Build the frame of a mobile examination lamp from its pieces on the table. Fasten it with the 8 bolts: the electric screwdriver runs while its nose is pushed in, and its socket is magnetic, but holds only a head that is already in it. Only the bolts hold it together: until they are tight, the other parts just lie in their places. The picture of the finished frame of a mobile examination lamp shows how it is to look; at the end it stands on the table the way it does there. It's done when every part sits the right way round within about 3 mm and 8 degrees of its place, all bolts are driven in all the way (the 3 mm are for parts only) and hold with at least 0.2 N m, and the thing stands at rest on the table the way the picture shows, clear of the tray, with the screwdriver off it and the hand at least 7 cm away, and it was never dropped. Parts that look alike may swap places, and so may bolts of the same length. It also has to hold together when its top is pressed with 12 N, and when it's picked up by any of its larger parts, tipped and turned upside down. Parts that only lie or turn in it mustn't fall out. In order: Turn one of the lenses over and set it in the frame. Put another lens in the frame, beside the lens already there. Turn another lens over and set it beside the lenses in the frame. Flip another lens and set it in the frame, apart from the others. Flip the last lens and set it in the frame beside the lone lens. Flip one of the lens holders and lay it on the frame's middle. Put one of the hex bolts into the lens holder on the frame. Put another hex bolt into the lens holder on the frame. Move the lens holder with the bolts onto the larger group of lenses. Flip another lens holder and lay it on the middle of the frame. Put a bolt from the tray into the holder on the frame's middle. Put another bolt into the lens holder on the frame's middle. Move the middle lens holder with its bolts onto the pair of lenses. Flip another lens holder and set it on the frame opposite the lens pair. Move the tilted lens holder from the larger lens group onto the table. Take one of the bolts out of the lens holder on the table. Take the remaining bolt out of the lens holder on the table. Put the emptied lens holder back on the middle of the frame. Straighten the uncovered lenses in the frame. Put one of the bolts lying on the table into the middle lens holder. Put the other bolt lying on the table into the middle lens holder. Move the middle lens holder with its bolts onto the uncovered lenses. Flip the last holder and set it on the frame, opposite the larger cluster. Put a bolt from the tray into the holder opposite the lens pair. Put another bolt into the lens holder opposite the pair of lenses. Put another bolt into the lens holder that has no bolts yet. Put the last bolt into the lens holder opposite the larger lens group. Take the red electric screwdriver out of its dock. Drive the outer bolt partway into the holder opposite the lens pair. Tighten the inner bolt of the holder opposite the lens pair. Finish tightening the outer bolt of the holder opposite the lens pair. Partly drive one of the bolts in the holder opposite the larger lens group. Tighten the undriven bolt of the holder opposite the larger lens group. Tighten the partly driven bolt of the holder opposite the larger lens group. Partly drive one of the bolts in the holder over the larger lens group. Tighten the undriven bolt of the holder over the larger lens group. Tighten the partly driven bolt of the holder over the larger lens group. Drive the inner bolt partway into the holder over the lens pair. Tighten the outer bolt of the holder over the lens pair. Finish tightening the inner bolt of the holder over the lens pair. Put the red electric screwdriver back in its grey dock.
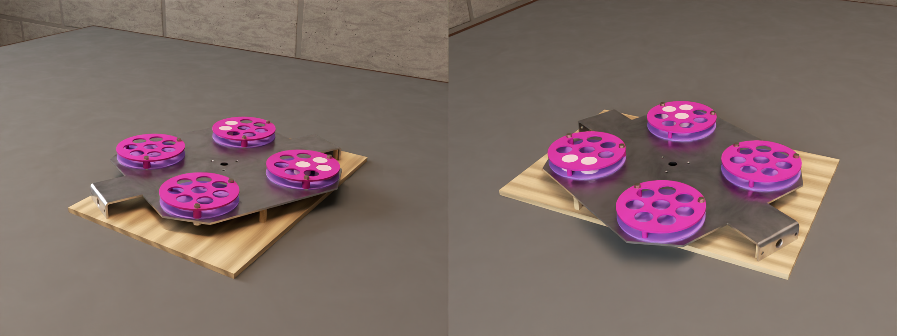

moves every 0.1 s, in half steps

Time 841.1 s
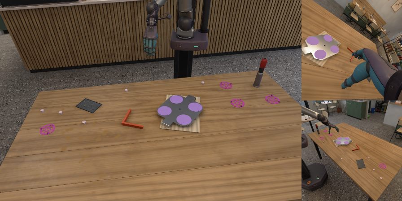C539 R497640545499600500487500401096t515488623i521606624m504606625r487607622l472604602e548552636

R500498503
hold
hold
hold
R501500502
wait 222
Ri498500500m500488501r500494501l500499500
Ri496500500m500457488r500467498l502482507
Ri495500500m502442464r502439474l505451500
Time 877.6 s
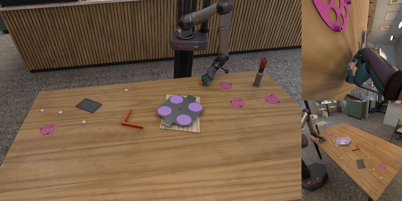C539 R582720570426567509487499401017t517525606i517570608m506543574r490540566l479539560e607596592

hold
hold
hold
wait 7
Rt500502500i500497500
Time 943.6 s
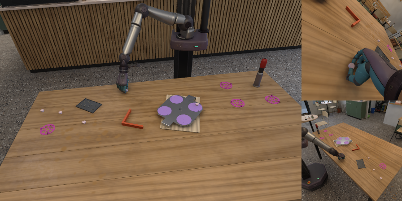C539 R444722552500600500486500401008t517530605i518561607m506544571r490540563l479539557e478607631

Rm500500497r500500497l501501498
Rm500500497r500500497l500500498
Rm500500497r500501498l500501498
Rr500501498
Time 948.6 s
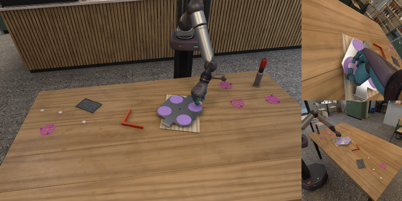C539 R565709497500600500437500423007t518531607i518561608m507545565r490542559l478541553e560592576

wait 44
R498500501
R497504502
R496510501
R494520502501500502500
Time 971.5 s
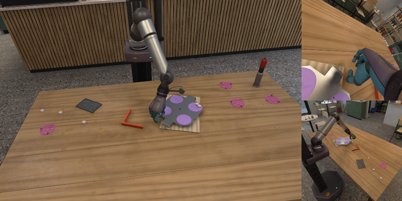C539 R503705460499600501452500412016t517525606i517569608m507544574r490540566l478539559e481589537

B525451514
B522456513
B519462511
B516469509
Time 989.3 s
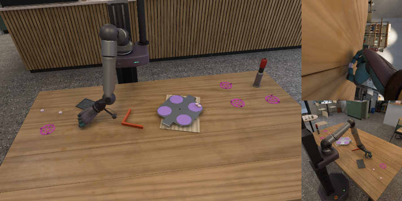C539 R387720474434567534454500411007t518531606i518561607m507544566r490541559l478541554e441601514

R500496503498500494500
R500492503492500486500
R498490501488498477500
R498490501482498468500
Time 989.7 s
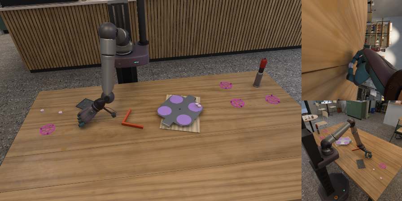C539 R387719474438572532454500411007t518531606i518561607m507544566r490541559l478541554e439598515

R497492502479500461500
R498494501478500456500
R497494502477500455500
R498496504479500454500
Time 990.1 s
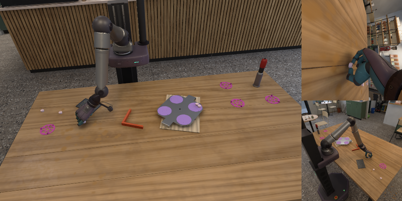C539 R388719473455586523454499411007t518531606i518561607m507544566r490541559l478541554e431591520

R499496506477500455500
R499498506479502454500
R499498506477500455500
R498498504479500454500
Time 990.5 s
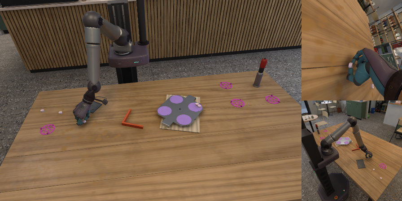C539 R388720474474596513454500411007t518531606i518561607m507544566r490541559l478541554e417587526

R498498504477500455500
R497498502477500455500
R497500502477500455500
R498500501476500453500
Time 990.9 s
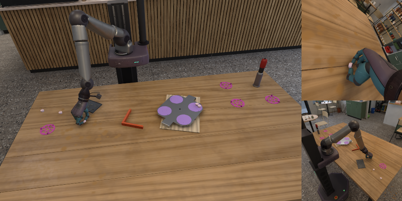C539 R389720474501600500454501411007t518531606i518561607m507544566r490541559l478541554e395589538

R497498500474500454500
R498498501474500454500
R497498500476500456500
R497498500476500456500
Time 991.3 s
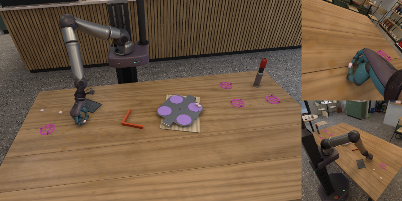C539 R390720473525596488455501411007t518531606i518561607m507544566r490541559l478541554e373599555

R497500500476502456500
R496502501479502461500
R497504502481502467500
R498504501487500475500
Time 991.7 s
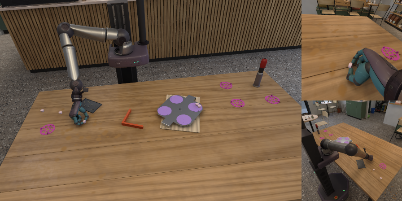C539 R390721473545587477454500411007t518531606i518561607m507544566r490541559l478541554e360616571

R501504502491500484500
R501502502
R501502502498500497500
hold
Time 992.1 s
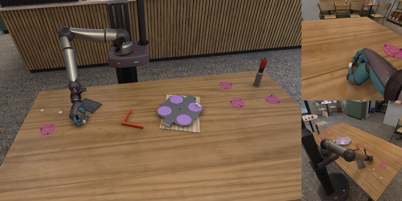C539 R390721473550582474454500411007t518531606i518561607m507544566r490541559l478541554e357623576

R503500500499500498500
hold
hold
R501500502
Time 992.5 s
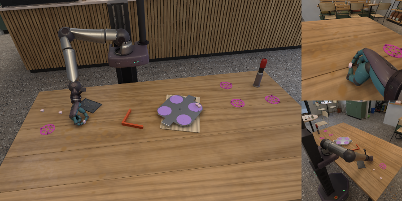C539 R390721473551582474454500411007t518531606i518561607m507544566r490541559l478541554e357624577

hold
hold
hold
hold
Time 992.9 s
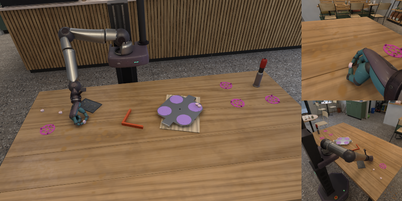C539 R390721473551582474454500411007t518531606i518561607m507544566r490541559l478541554e357624577

Ri500498500
Rt500501500i500499500
Rt500498500i500501500
Rt500495502i500503500
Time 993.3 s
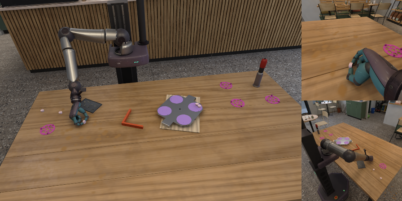C539 R390721473551582474454500411007t518531606i518562608m507544566r490541559l478541554e357624577

Rt500495500i500504499
Ri500504500
Ri499503500m500500504r500500502l500499502
hold
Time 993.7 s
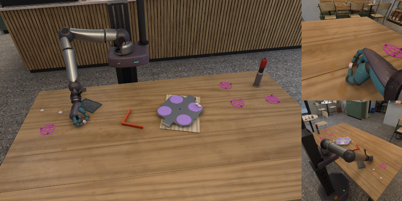C539 R390722473551582474454500411015t518526606i518567608m507544566r490541559l478541554e357624577

hold
Rm500500501r500499501l500500501
Rr500499501
hold
hold
Rl501500500
hold
hold
hold
hold
hold
hold
Rl500500501
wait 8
Rl501500499
hold
hold
hold
hold
hold
hold
Rl499500500
hold
hold
hold
Rl501500500
hold
R503498500502500503500
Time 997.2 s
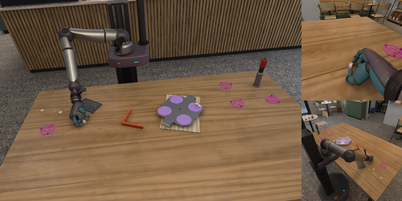C539 R390721473551582474454500411015t518525606i517568608m507544570r490540562l479540556e357624577

R504498502504500509500
R506496501510500520500
R508496501514500529500t499500500m500500501r500500502l500500501
R507496500520500538500m500500503l500500502
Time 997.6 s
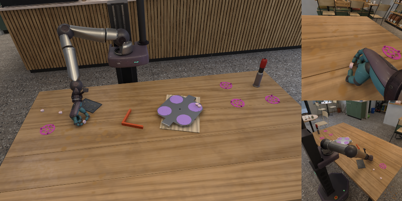C539 R390722473542588478454500411015t517525606i517568608m507544571r490540563l479540557e360617571

R507496500521500542500r500500502
R504494499523500545500m500500502r500500502l500500502
R503494500523500545500
R503494500523500545500t500500501e634412381
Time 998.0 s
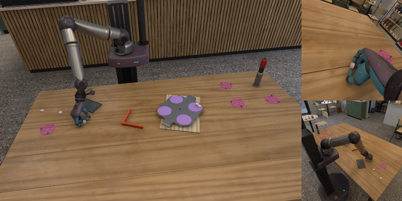C539 R390722473521597490454501411015t517526606i517568608m507544573r490540566l478539559e374600553

R502496499521500546500m500500501
R502496499522500548500
R503496500524500547500
R504494499524500547500
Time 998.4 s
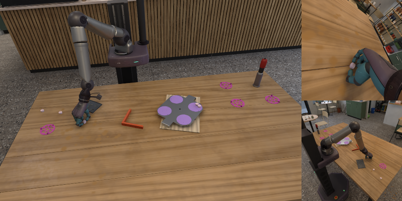C539 R390722473497600502454500411015t517525607i517568608m507544574r490540566l478539559e396590535

R504494499524500547500
R504496499522500548500e669502430
R502496499522500548500
R502498499521500546500
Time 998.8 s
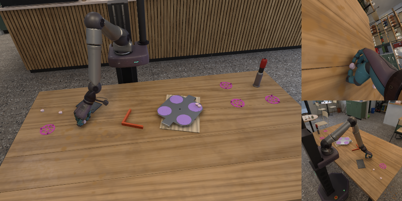C539 R389721473472595514454500411015t517525607i517568608m507544574r490540566l478539559e422588523

R502498499524500547500
R503500500524500547500
R504500499524500547500
R504502502523500545500
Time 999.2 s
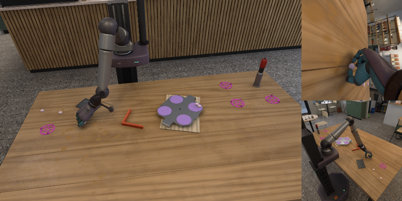C539 R389720473450583525454499411015t517525607i517568608m507544574r490540566l478539559e440594517

R501502502521500542500
R502502503519500536500
R501502504514500527500
R501500502510500517500
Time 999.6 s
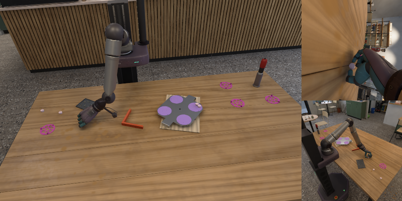C539 R389720474436570533454500411015t517525607i517568608m507544574r490540566l478539559e448600514

hold
R500500500
hold
hold
hold
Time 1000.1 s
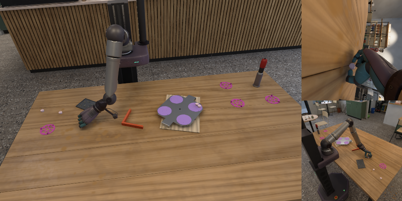C539 R389720474434567534454500411015t517525607i517568608m507544574r490540566l478539559e449602514

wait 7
Rt501505499i501495500
hold
Rt500504500i500495500
Rt500502500i500495500
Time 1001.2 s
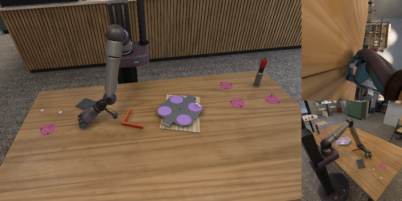C539 R389720474434567534454500411009t517530606i518563608m507544574r490540566l478539559e449602513

Rt500497500i500499500
Rt500500499i500498499m500500498r500500499l501500499
Rm500500497r500500497l501500497
Rt500503499i500497499m500500497
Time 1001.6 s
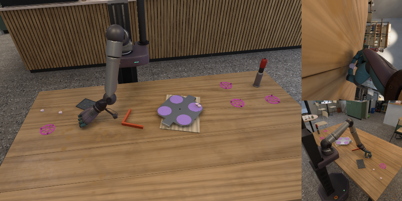C539 R389720474434567534454500411009t517529606i518562608m507544572r490540564l479540558e449602513

Rm500500497r500500497l500500498
Rt500502500i500496499m500500497r500500497l500500498
Ri501496498m500500497l500500498
Rt500502499m500500497r500501498l500501498
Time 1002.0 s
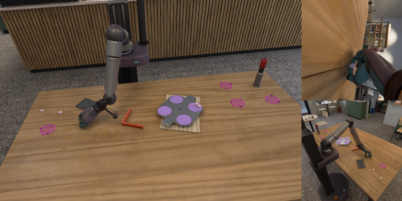C539 R389720474434567534454500411007t518530607i518561608m507544568r490540561l479540555e449602513

hold
Rr500501499
Rr500501499
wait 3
R498496501498500497500
R498494501495500494500
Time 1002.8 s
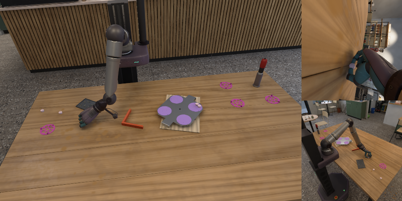C539 R389720474434567534454500411007t518531606i518562608m507544567r490542559l478541554e449602514

R498490501490500483500
R498490501486500473500
R498490501481500464500
R498494504481500460500
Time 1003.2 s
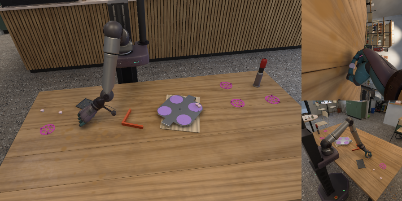C539 R389719473441575530454499411007t518531606i518562608m507544567r490542559l478541554e446597516

R498494504478500456500
R498496504478500456500
R499498506477500455500
R499498506479500454500
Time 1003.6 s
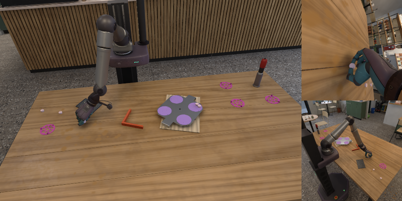C539 R389719473462590519454499411007t518531606i518561608m507544567r490542559l478541554e436590520

R496498505479500454500
R498498504479500454500
R497498502477500455500
R498498501476500453500
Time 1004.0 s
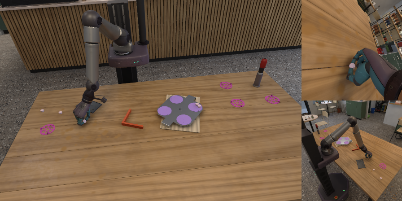C539 R390720473485599508454501411007t518531606i518561608m507544567r490542559l478541554e415587527

R498496501474500454500
R498496501474500454500
R498498501474500454500
R497498500476500453500
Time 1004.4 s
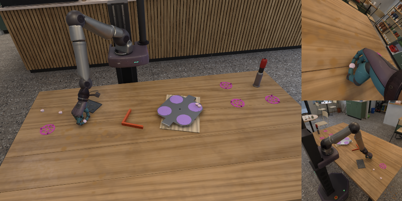C539 R391720473509599496454500411007t518531606i518561608m507544567r490542559l478541554e390591541

R497500500477500455500i500496499
R497500500477500455500
R497502500476500456500
R496502501477502458500i501496498
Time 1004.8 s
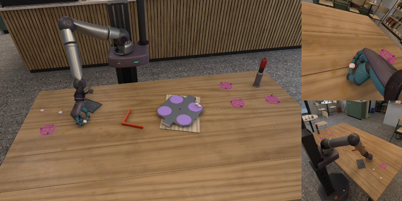C539 R391721473533593484455501411007t518531606i518562608m507544567r490542559l478541554e369604558

R496504501479502464500
R497504500483502470500
R497504500488500479500
R500504500491500487500
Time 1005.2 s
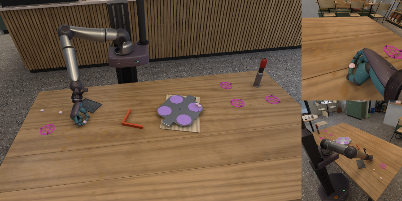C539 R391721472548584475454500411007t518531606i518561608m507544567r490542559l478541554e359620573

R501502502495500494500
hold
hold
hold
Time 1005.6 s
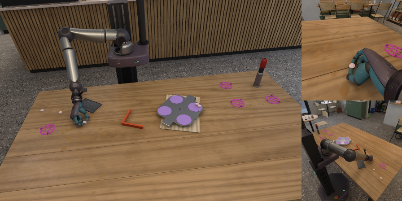C539 R391722472551582474454500411007t518531606i518561608m507544567r490542559l478541554e357623575

hold
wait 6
Rt500501500i500498499
Rt500499500i500501500
Rt500497500i500502500
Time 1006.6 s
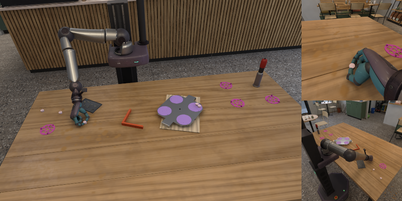C539 R391722472551582474454500411008t518530607i518562608m507544567r490542559l478541554e358623575

Rt500495501i500504500
Rt499493501i499508499m500500502r500500502l500500502
Rt499496500i499506500m500500505l500499504
Ri499503500m500500506r500499503l500499505
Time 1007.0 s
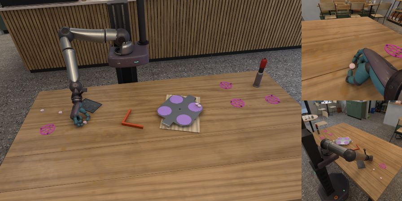C539 R392722472551582474454500411018t517524607i517569608m507544569r490542561l478540556e358623575

Rr500499504l501498505
Rm499500503r500499505l501500504
Rr500500505l500500503
R500500500m500500501r500500505
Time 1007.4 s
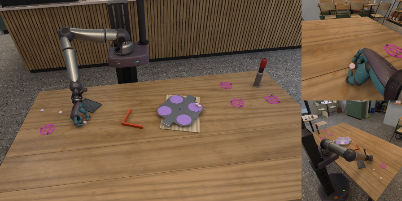C539 R392722472550582474454500411018t517524607i517570608m506544574r490540565l479539561e358623575

Rl500500501
hold
Rr500500501
Rl500500499
hold
Rl500500499
Rr500500499l500500499
Rl500500499
Rr500500498l500500499
Rr500500498
Rr500500498
Rr500500498
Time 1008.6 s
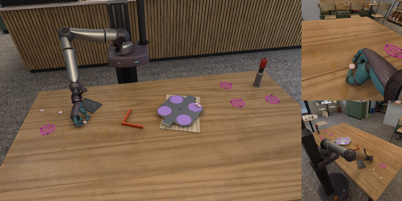C539 R391722472550582474454500411018t517524607i517570608m506544574r490540566l479539560e358623575

hold
hold
Rr500501499
hold
hold
Rl501501500
hold
hold
Rr500499500
hold
hold
Rl500499500
hold
hold
Rr500500501
hold
Rr500501501
Rl499500500
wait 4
Rl501500500
Rr499500500
hold
hold
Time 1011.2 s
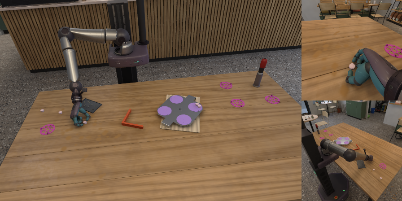C539 R391722472550582474454500411018t517524607i517570608m506544574r489540566l479539560e358623575

Rt500501500
hold
Rr501500500
hold
hold
hold
Rl500501500
hold
hold
Rr500500499
Rl500500501
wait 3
Rr499500500l500499500
hold
R501500502502500503500
R503500500503500508500
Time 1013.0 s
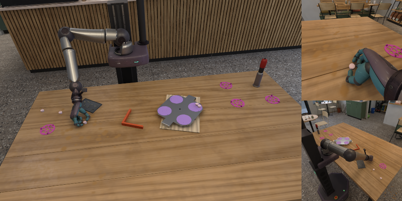C539 R391722472550582474454500411017t517525607i517570608m506544574r489540566l479539560e358623575

R503500500507500517500t500499500
R504498502513500525500r501500500
R504498502516500533500t500499500
R504498502520500538500
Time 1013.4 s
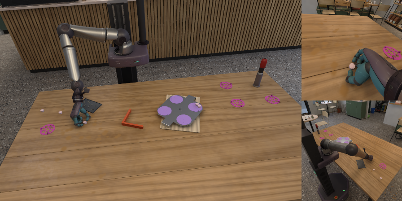C539 R391722472541589479454500411017t517524606i517570608m506544574r490540566l479539560e362613566

R503498500521500539500
R501498502519500540500
R501498502521500542500
R501498502519500540500
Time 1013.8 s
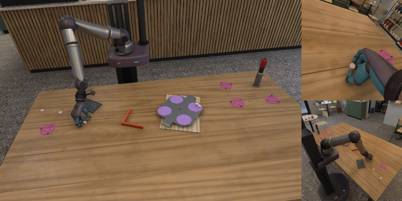C539 R391722473524596488454500411017t517524606i517569608m506544574r490540566l479539560e378598549

R500498500518500539500
R500498500516500533500t499500500
R500498500512500523500t499500500
R500500500506500515500
